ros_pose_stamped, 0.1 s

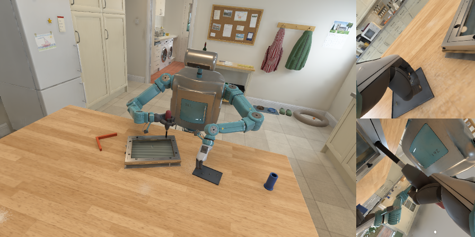R 471 -54 940, 25 97 -1, -97 25 4, 0, tips 36 63 103, 20 35 71, 6 34 69. L 625 137 781, 0 1 -100, -100 9 0, 0, tips 18 -39 106, 19 -52 108, 7 -44 70. Base. Camera 1406 153 1501, -86 -18 -48, -26 96 10
right_pose: {position: {x: 0.4712, y: -0.0535, z: 0.9401}, orientation: {x: -0.424, y: 0.572, z: 0.442, w: 0.545}}
right_gripper: {position: 0.0000}
right_thumb: {thumb_x: 0.0355, thumb_y: 0.0625, thumb_z: 0.1032}
right_index: {index_x: 0.0198, index_y: 0.0355, index_z: 0.0706}
right_middle: {middle_x: 0.0058, middle_y: 0.0344, middle_z: 0.0694}
left_pose: {position: {x: 0.6249, y: 0.1375, z: 0.7813}, orientation: {x: -0.675, y: 0.737, z: 0.001, w: 0.003}}
left_gripper: {position: 0.0000}
left_thumb: {thumb_x: 0.0176, thumb_y: -0.0389, thumb_z: 0.1062}
left_index: {index_x: 0.0191, index_y: -0.0520, index_z: 0.1079}
left_middle: {middle_x: 0.0067, middle_y: -0.0439, middle_z: 0.0698}
base: {forward: 0.0000, left: 0.0000, turn_left: 0.000}

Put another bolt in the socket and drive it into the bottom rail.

right_pose: {position: {x: 0.4714, y: -0.0515, z: 0.9633}, orientation: {x: -0.421, y: 0.570, z: 0.444, w: 0.548}}
right_thumb: {thumb_x: 0.0342, thumb_y: 0.0655, thumb_z: 0.1023}
right_index: {index_x: 0.0208, index_y: 0.0465, index_z: 0.0556}
right_middle: {middle_x: 0.0059, middle_y: 0.0446, middle_z: 0.0586}
left_pose: {position: {x: 0.6195, y: 0.1338, z: 0.7923}, orientation: {x: -0.653, y: 0.758, z: 0.004, w: 0.000}}
left_thumb: {thumb_x: 0.0176, thumb_y: -0.0398, thumb_z: 0.1060}
left_index: {index_x: 0.0191, index_y: -0.0507, index_z: 0.1069}
left_middle: {middle_x: 0.0067, middle_y: -0.0441, middle_z: 0.0693}
